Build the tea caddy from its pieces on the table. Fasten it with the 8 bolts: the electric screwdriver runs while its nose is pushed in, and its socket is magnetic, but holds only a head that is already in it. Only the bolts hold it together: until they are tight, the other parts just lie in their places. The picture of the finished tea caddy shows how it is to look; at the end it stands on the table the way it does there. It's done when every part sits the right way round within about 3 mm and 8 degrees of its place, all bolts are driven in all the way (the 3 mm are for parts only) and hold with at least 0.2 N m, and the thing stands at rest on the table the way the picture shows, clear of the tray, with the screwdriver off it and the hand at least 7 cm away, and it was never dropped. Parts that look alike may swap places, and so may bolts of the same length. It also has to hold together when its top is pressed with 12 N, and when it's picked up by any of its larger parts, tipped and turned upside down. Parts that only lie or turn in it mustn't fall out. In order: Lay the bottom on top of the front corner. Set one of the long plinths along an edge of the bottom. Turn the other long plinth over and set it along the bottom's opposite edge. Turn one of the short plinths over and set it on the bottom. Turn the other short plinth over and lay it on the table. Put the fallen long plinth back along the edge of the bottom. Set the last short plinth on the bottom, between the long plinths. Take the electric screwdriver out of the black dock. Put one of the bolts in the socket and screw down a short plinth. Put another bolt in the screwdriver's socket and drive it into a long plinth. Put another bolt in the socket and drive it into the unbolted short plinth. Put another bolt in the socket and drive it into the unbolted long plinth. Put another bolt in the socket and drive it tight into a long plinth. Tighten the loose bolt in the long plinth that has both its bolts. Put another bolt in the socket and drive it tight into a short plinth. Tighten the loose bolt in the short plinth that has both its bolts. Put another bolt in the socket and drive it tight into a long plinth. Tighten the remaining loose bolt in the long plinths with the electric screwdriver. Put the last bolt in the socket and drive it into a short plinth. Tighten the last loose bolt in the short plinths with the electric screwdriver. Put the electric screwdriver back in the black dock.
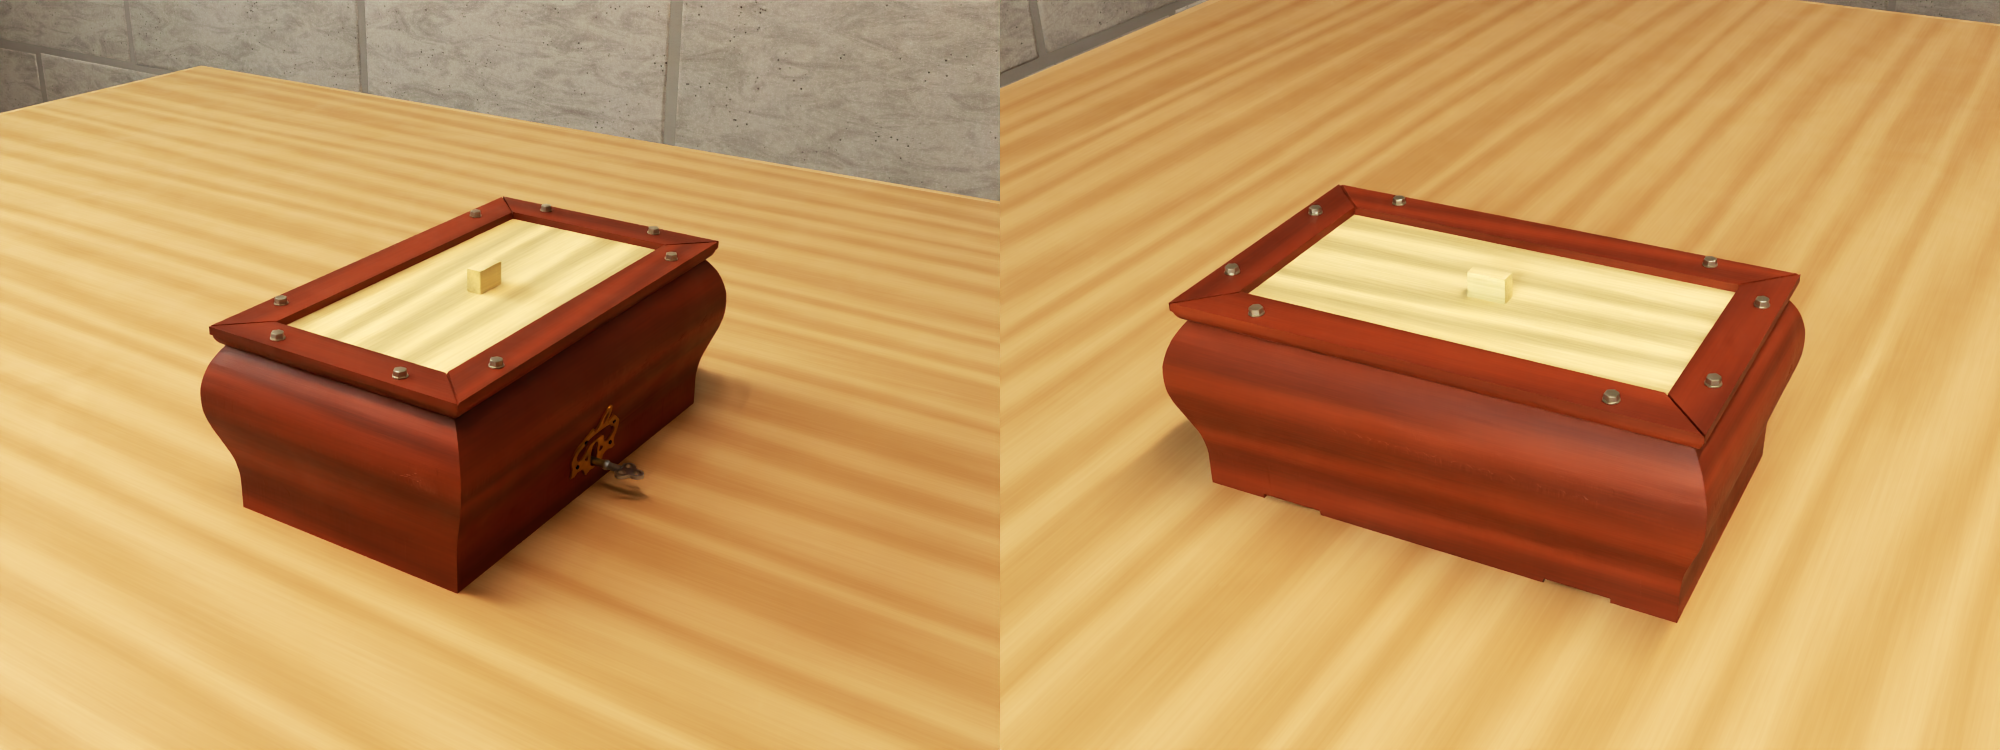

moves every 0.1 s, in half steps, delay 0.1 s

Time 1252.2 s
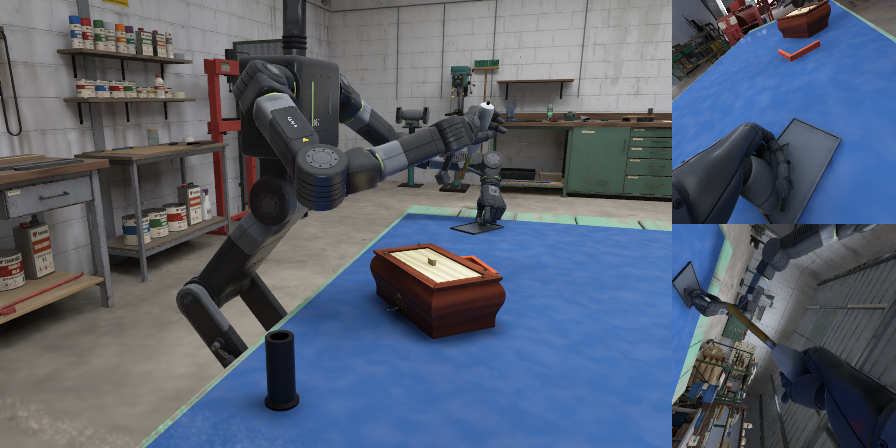C514 R597523549594508532472472592000t518566615i521578626m504542622r488559620l472566608e491538476 L612598640477597501492497600000t518459605i519446607m506455563r490457556l478458552e552544676

L497470497
L497482497
Li503516489
hold
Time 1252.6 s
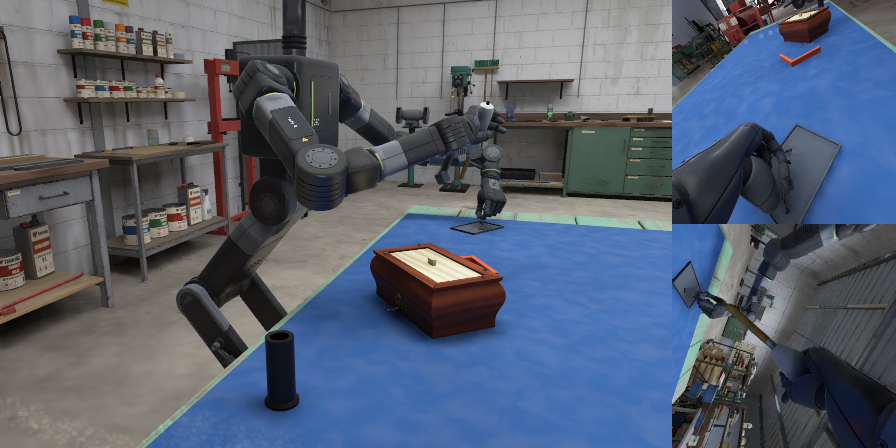C514 R597523549594508532472472592000t518566615i521578626m504542622r488559620l472566608e491538476 L612594640477597501492497600000t518459605i519446607m506455563r490457556l478458551e552544677

hold
L497496499
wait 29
L497496499500496500500
L494494496500490500500
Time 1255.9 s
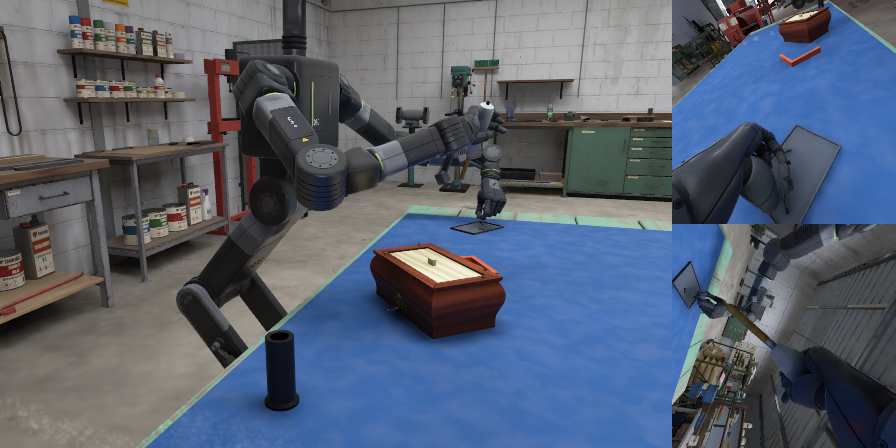C514 R597523549594508532472472592000t518566615i521578626m504542622r488559620l472566608e491538476 L612594640477597501492497600000t518459606i519447607m506455563r490457556l478458551e552544678

L491488493500482500500
L488482485499474498500
L485478482499466498500i503516488
L481478479497462499500
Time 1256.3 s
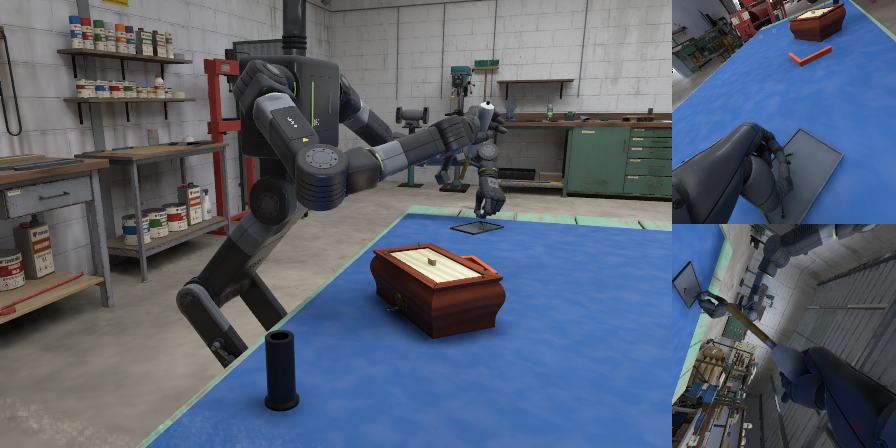C514 R597523549594508532472472592000t518566615i521578626m504542622r488559620l472566608e491538476 L611592637478597497477498597000t518459606i519447607m506455563r490457556l478458551e546546683

L483476477497462499500
L483476477497462499500
L483476477498462501500
L481478479498462501500
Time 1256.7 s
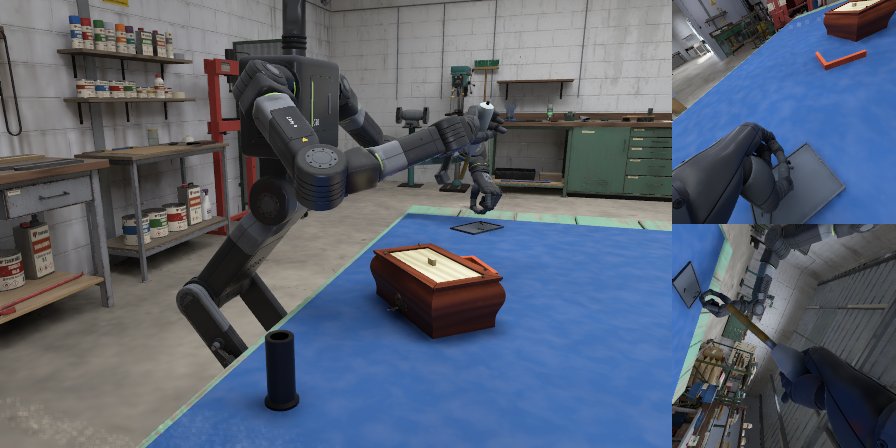C514 R597523549594508532472472592000t518566615i521578626m504542622r488559620l472566608e491538476 L608588632480598490452499588000t518459606i519447607m506455563r490457556l478458551e538548689

L481480477494464502500
L481480477491464505500
L483482477488466509500
L485482478486466509500
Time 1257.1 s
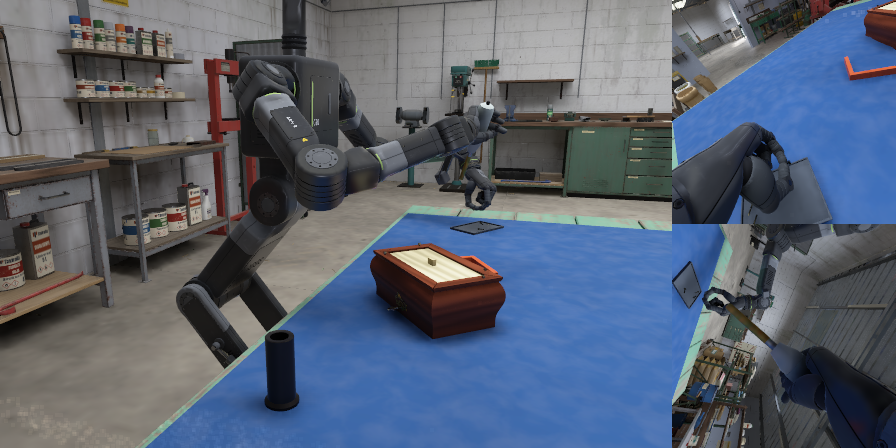C514 R597523549594508532472472592000t518566615i521578626m504542622r488559620l472566608e491538476 L605584627481596481431501572000t518459606i519447607m506455563r490457556l478458551e532550693

L485484478486466509500
L485484478486466509500
L485484478486468509500
L483484479485468510500
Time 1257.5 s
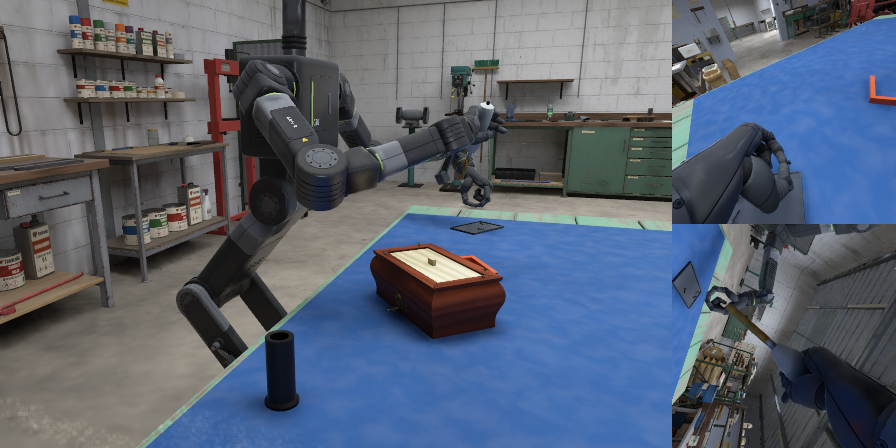C514 R597523549594508532472472592000t518566615i521578626m504542622r488559620l472566608e491538476 L602581623481593467416502554000t518459606i519447607m506455563r490457556l478458551e526553693

L481482479484468508500
L479484478481468507500
R499498503 L479486478479472506500
R502502510 L481490479475474507500t502484490
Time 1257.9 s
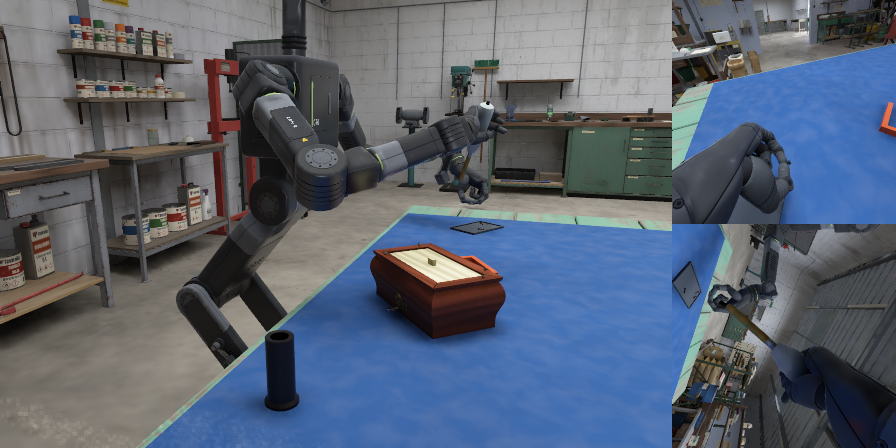C514 R597523549594508532472472592000t518566615i521578626m504542622r488559620l472566608e491538476 L599578618485587452406502533000t518459606i519447607m506455563r490457556l478458551e519557692

R507508525 L483490479474474506500
R515516544 L483492479474472506500
R520524557 L479494478474472506500
R522526564502500499500 L475494475474474504500
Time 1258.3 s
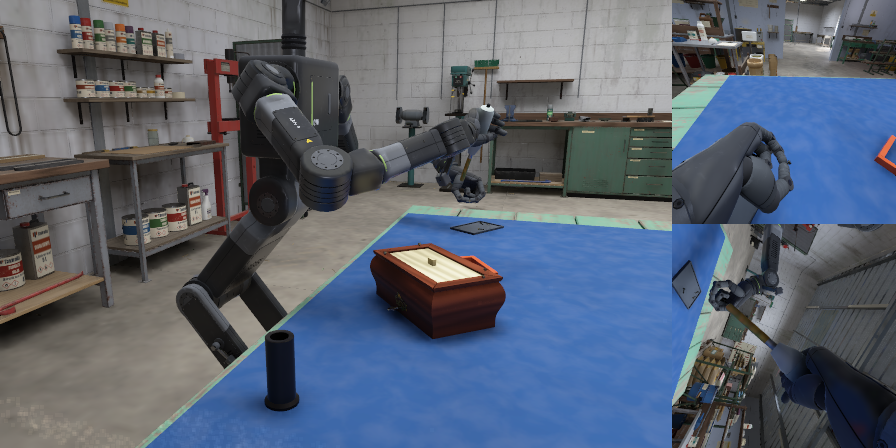C514 R600526556594508532471472592000t518566615i521578626m504542622r488559620l472566608e496540481 L597576614492576435401502514000t518459606i519447607m506455563r490457556l478458551e509564688

R523528566 L477494474471476503500
R521530567503502501500 L477494473470478501500
R519530566 L477496473470480499500
R518528564 L474496467469480497500
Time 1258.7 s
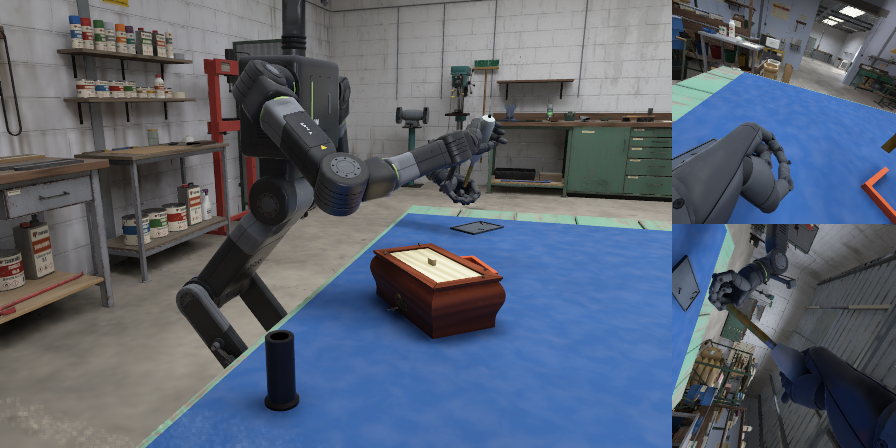C514 R605533569595507531472471591000t518566615i521578626m504542622r488559620l472566608e503544491 L592574609503561421400502497000t518459606i519447607m506455563r490457556l478458551e496570679

R516522554500500500500 L474498467467480498500
R512514536 L476496466467482498500
R507506519 L479490467471484496500
L487480471480488497500
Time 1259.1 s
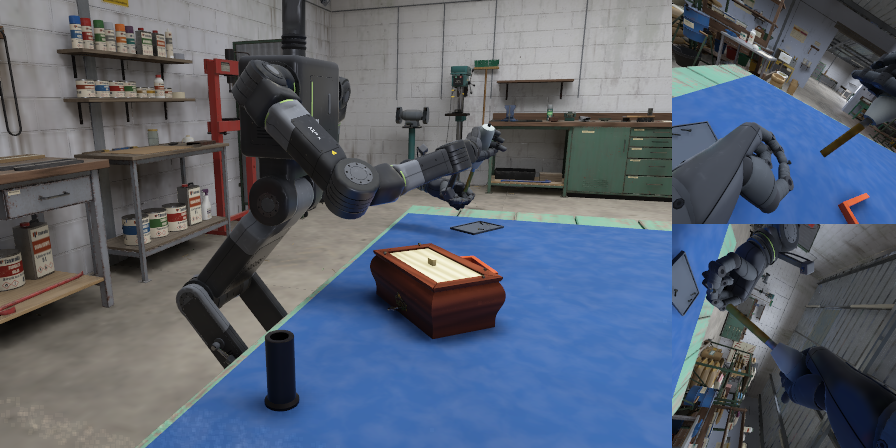C514 R608537579595507531472471592000t518566615i521578626m504542622r488559620l472566608e507547498 L588574603515541410401501484000t518459606i519447607m506455563r490457556l478458551e484574668

L493474477489492498500e486504475
L500472483
L500480489i503516487e509500501
L500490496
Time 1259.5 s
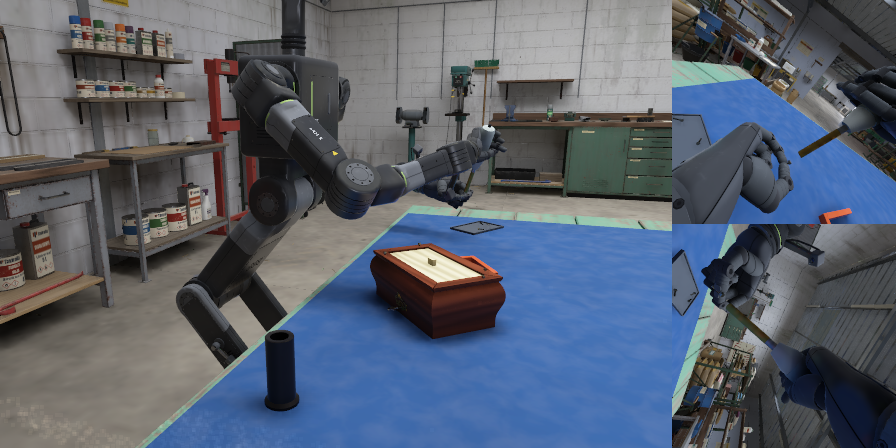C514 R608537580595507531472471591000t518566615i521578626m504542622r488559620l472566608e507547498 L587569599521534408402501479000t518459606i519447607m506455563r490457556l478458551e483574664

hold
hold
L499498498
hold
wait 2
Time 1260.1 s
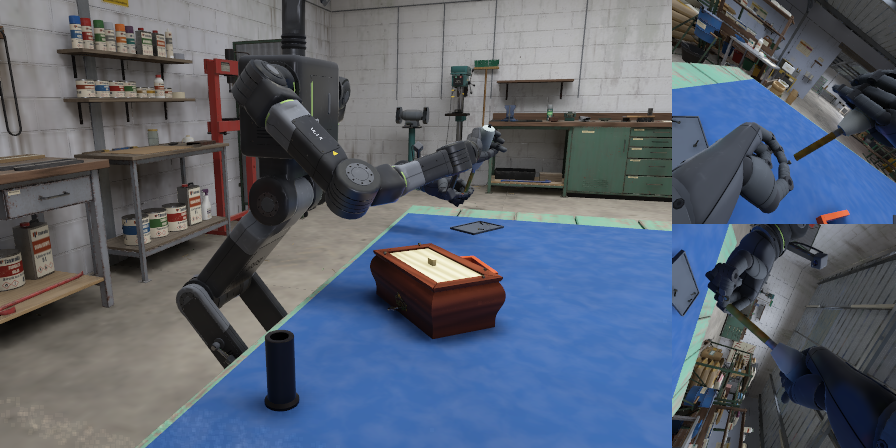C514 R608537580595507531472471591000t518566615i521578626m504542622r488559620l472566608e507547498 L587568599520534408402501479000t518459606i519447607m506455563r490457556l478458551e483574665

hold
hold
hold
hold
Lt503485490
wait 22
Lt502485491
hold
hold
hold
hold
hold
hold
hold
L501498497
L504496494
L506494493
L502492495
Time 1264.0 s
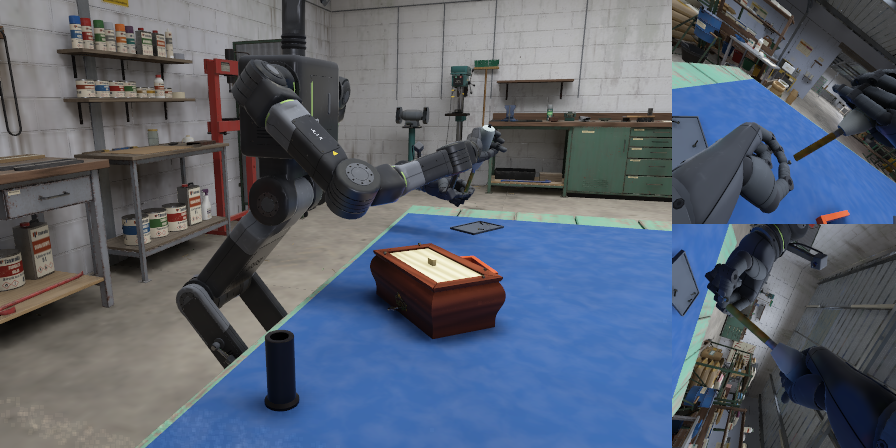C514 R608537580595507531472471591000t518566615i521578626m504542622r488559620l472566608e507547498 L588568598520534408402501479000t518459606i519447607m506455563r490457556l478458551e484575664

L501492497
L499492496
L499494496t503485491
hold
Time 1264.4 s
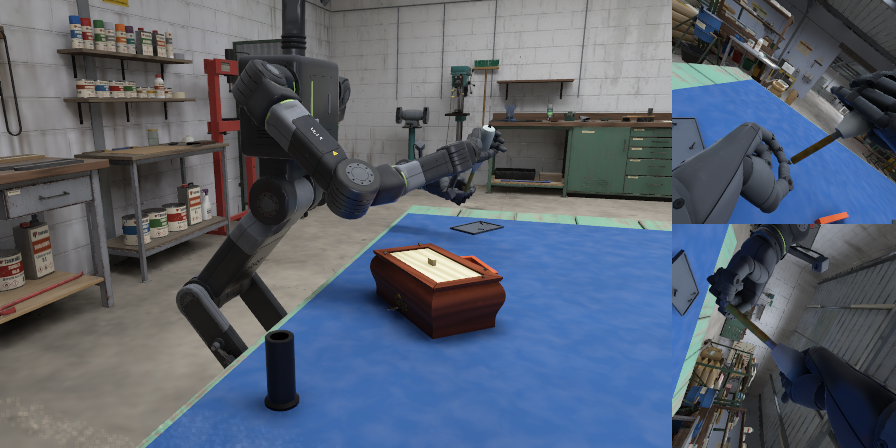C514 R608537580595507531472471591000t518566615i521578626m504542622r488559620l472566608e507547498 L588567598520534408402501479000t518459606i519447607m506455563r490457556l478458551e484575663

L499496498
L499494498
L501494497
L500496496
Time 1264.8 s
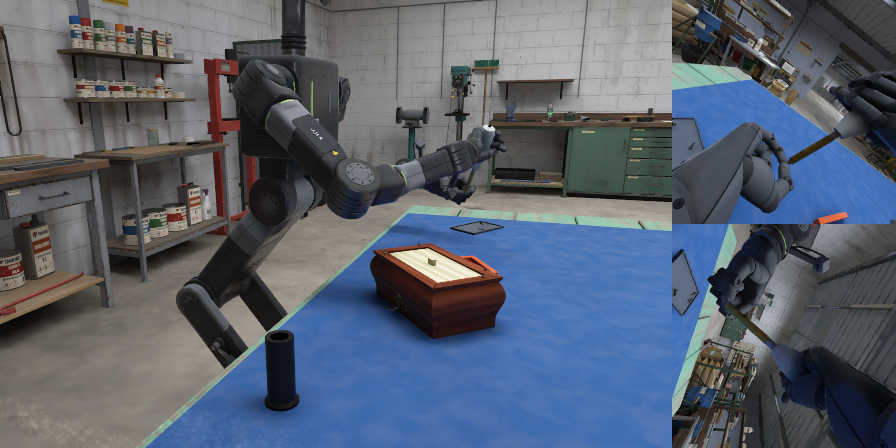C514 R609537580595507531472471591000t518566615i521578626m504542622r488559620l472566608e507547498 L588567598520535408402501479000t518459606i519447607m506455563r490457556l478458551e485575663

L500498496
L500500496
Li504516486
L499498498
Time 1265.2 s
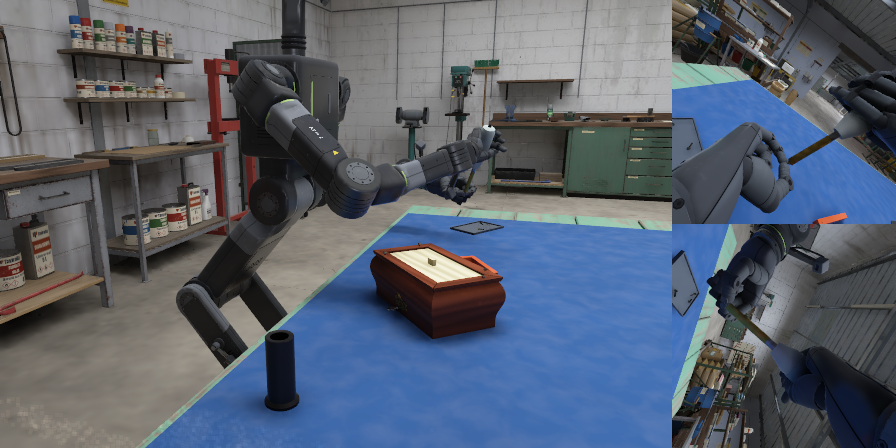C514 R608537580595507531472471591000t518566615i521578626m504542622r488559620l472566608e507547498 L589567597520534408402501479000t518459606i519447607m506455563r490457556l478458551e485575662

hold
L496496501
L496496501
L498496501
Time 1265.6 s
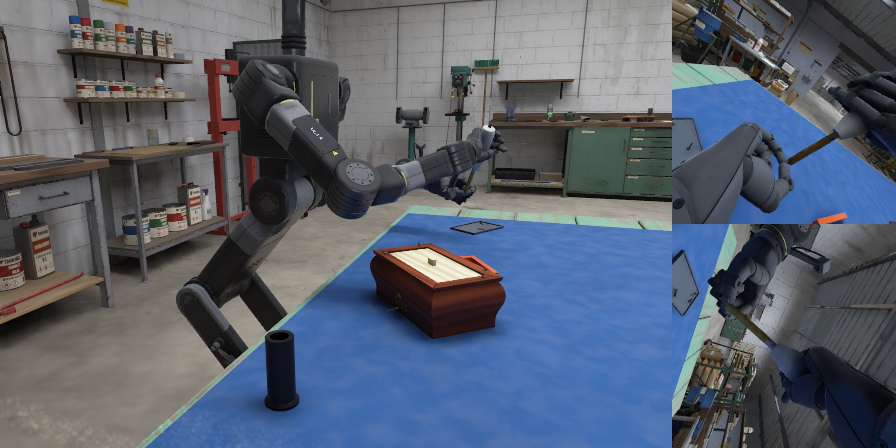C514 R608537580595507531472471591000t518566615i521578626m504542622r488559620l472566608e507547498 L588566597520534408402501479000t518459606i519447607m506455563r490457556l478458551e485575662

L500496500
R499498498 L502496499
hold
L501498497
L500498496
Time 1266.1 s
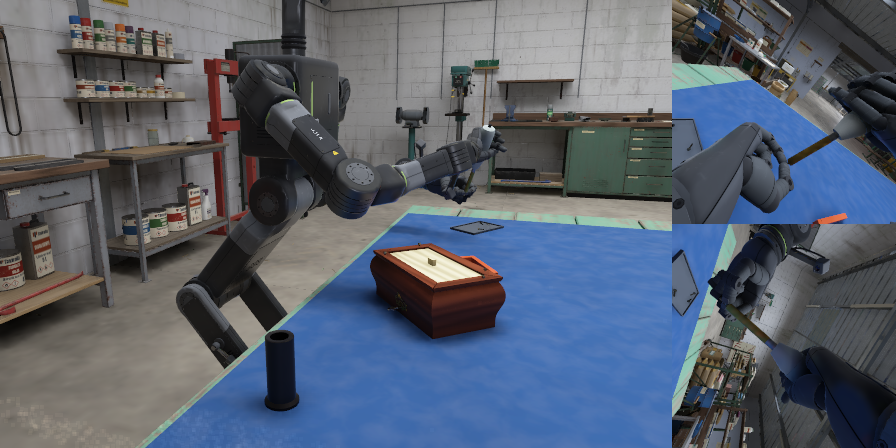C514 R609537580595507531472471591000t518566615i521578626m504542622r488559620l472566608e507547498 L589566597520534408402501479000t518459606i519447607m506455563r490457556l478458551e485575662

hold
L499498496
L495498498
L494498496
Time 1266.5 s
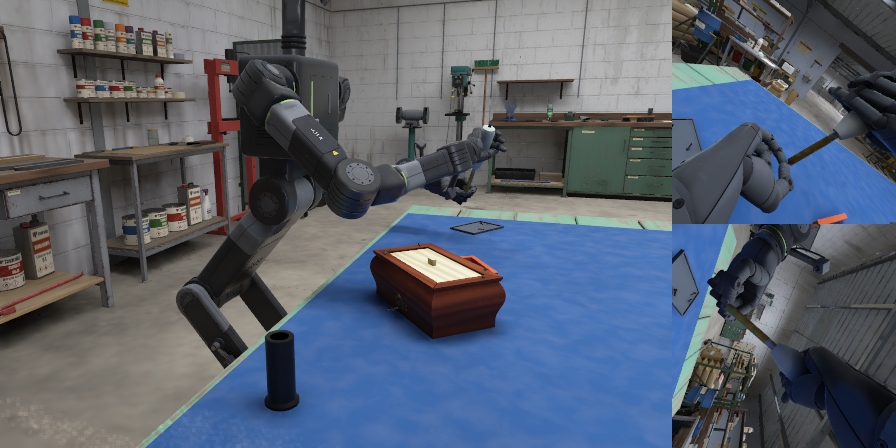C514 R609537580595507531472471591000t518566615i521578626m504542622r488559620l472566608e507547498 L589566597520534408402501479000t518459606i519447607m506455563r490457556l478458551e485575662

L494496496
hold
R498498501502500499500
L497498499
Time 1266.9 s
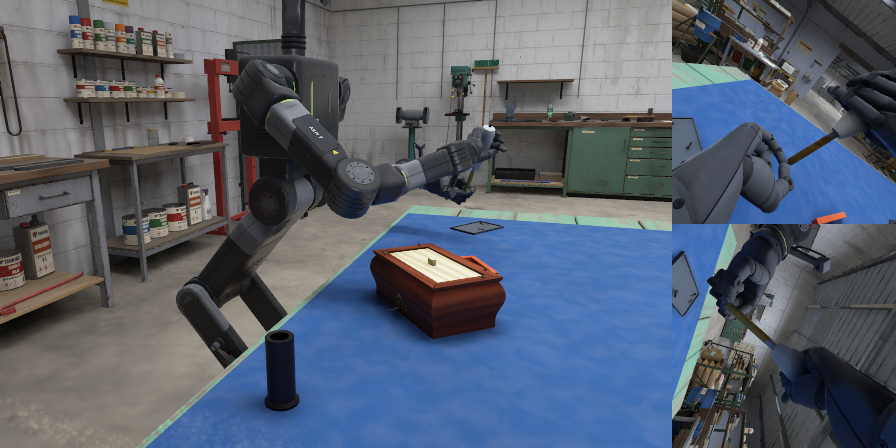C514 R608537580595508532472471591000t518566615i521578626m504542622r488559620l472566608e507547498 L588566596520534408402501479000t518459606i519447607m506455563r490457556l478458551e484575662

hold
hold
Le506498517
hold
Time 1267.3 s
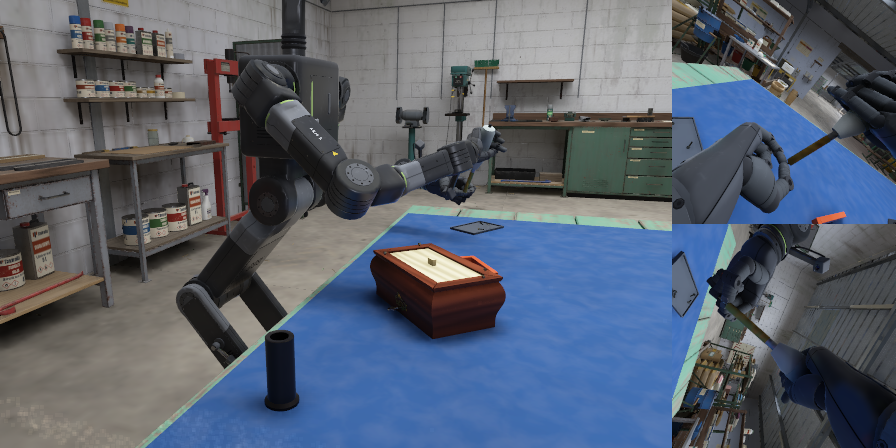C514 R608537580594507532471470591000t518566615i521578626m504542622r488559620l472566608e507547498 L588566597520534408402501479000t518459606i519447607m506455563r490457556l478458551e485575663

hold
hold
hold
hold
Lt502486491
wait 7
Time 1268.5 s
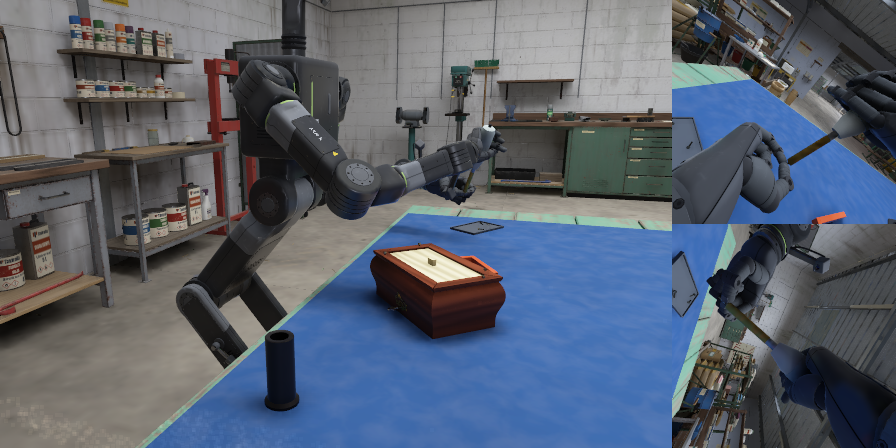C514 R608537580594507532471470591000t518566615i521578626m504542622r488559620l472566608e507547498 L588566597520534408402501479000t518459606i519447607m506455563r490457556l478458551e485575664

hold
hold
Lt502486492
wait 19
L499496498
L502496499
L504494500
L504492500
L504490499
L500488496
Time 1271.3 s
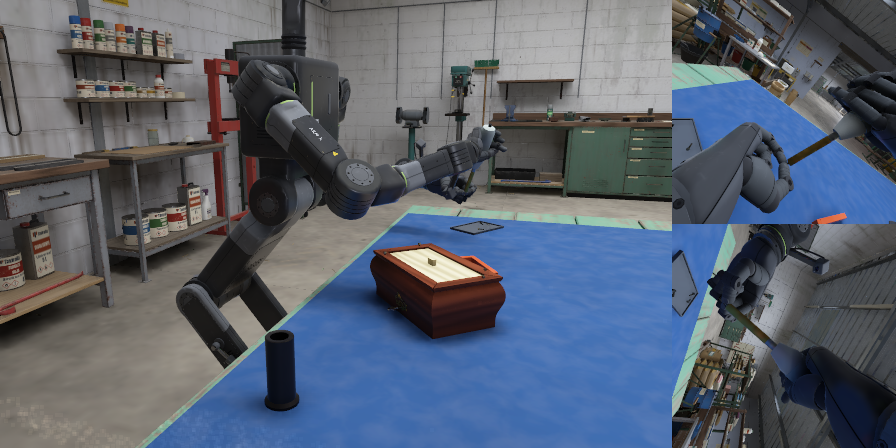C514 R609537580595507532471470591000t518566615i521578626m504542622r488559620l472566608e507547498 L589566597520534408402501479000t518459606i519447607m506455563r490457556l478458551e486575664

L500486494e507498506
L499484492
L499482492i504517485e509498507
L499484492
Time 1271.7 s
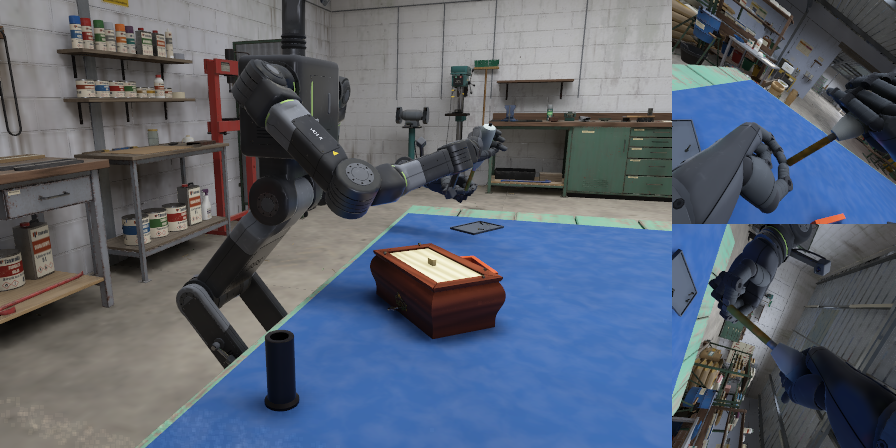C514 R609536580594507532471470591000t518566615i521578626m504542622r488559620l472566608e507547498 L589564596520535408402500479000t517459606i519446607m506455563r490457556l478458551e487575665

hold
hold
hold
Rl499500500
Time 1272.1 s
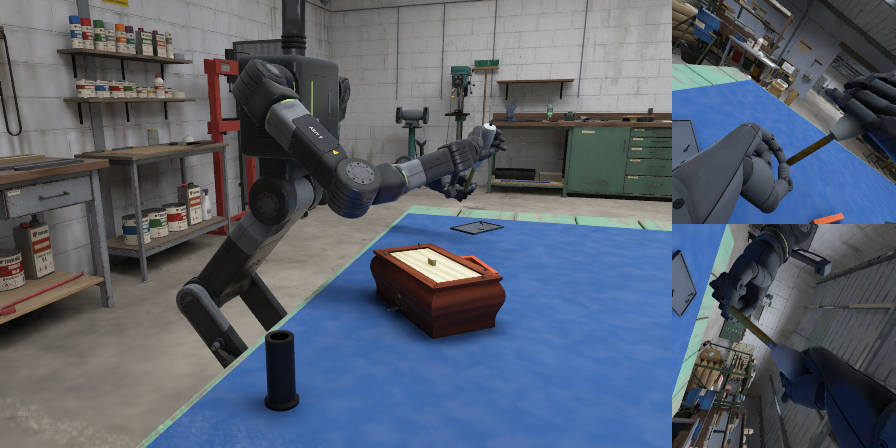C514 R609536580594508532471470591000t518566615i521578626m504542622r488559620l472566608e507547498 L589564596520535408402500479000t518459606i519447607m506455563r490457556l478458551e488575666

hold
hold
Rl501500500
hold
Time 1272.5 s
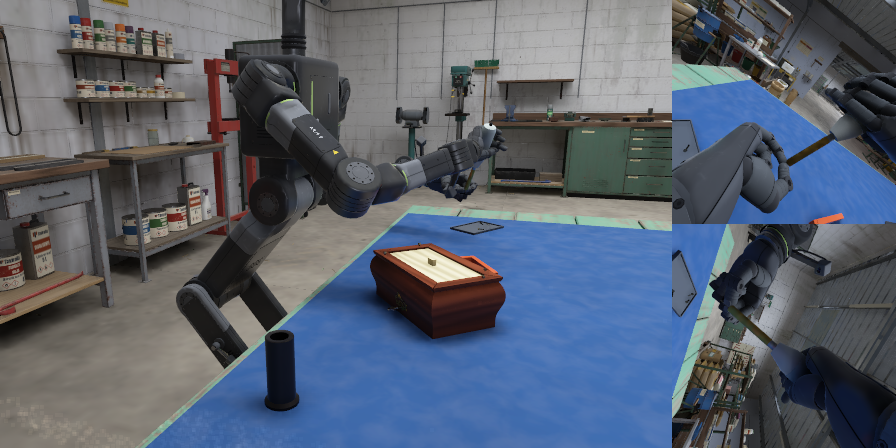C514 R609536580594508532471470591000t518566615i521578626m504542622r488559620l471566608e507547498 L589564596520535408402500479000t518459606i519447607m506455563r490457556l478458551e488575666

hold
hold
hold
hold
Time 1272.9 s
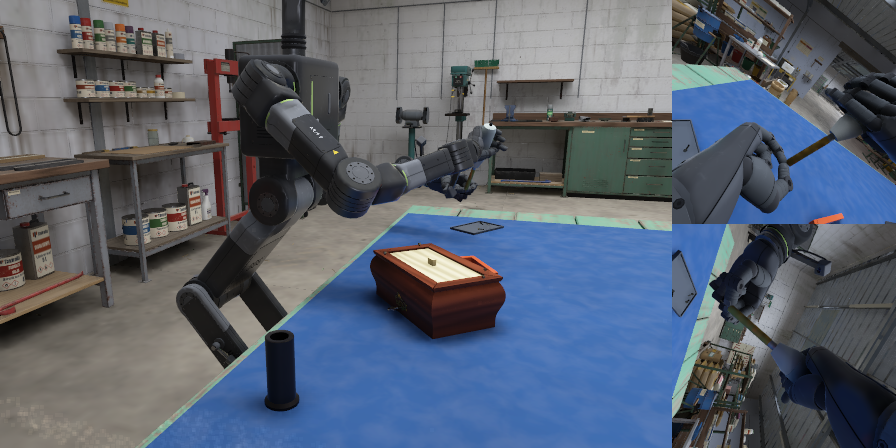C514 R609536580594508532471470591000t518566615i521578626m504542622r488559620l471566608e507547498 L589564596520535408402500479000t518459606i519447607m506455563r490457556l478458551e488575666

Lt502489494i503514488r500499500
L499494498t502494497i502511491
L499498498t502496499i502508494
L498500501t501497499i501506495
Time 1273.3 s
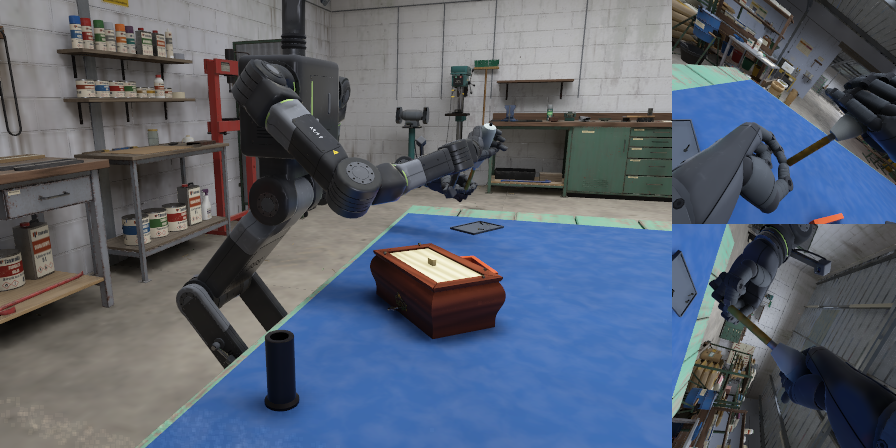C514 R609536580594508532471470591000t517566615i521578626m504542622r488559620l471566608e507547498 L589565596520535408402501479000t518459606i521449605m506455563r490457556l478458551e487574666

L499502503t500496497i499502500
L499502503t500496498i499501501
L501504502t500497499m500501501r500501501
L501504502i500501500m500501502l501500501
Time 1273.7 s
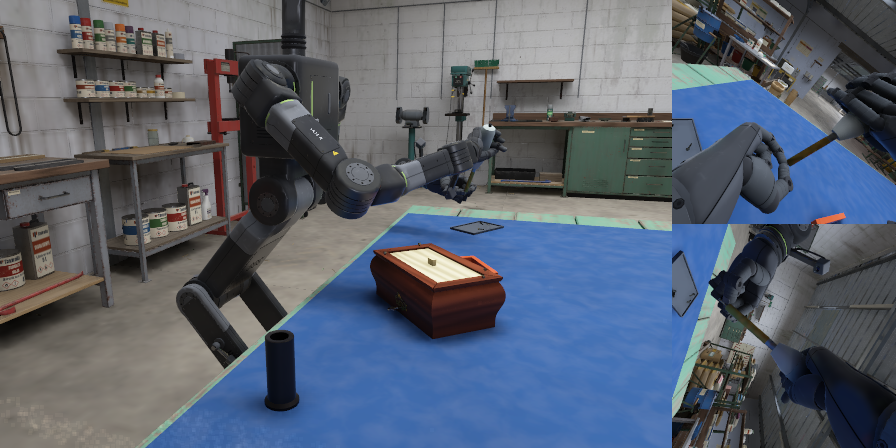C514 R608537580594507532471470591000t517566615i521578626m504542622r488559620l471566608e507547498 L589566597520534408402501479000t518459606i520448607m506455563r490457556l478458551e487574667

L499506503500500500500m500501503r500501502l501501502
L497510503t500498499r500501502l501501502
L496514506m500500502r500501502l501501502
L496514506m500500502r500501502l501500502
